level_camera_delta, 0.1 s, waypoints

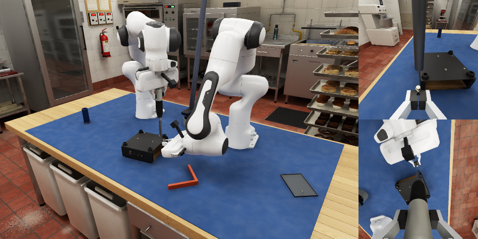R -98 342 1039, -1 100 2, -74 0 -68, 30. L -76 567 1027, -87 17 45, 46 0 89, 2. Camera 717, -1 40 91, 100 3 0

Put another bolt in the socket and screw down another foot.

R506499498499501500470 L495500504499500500499
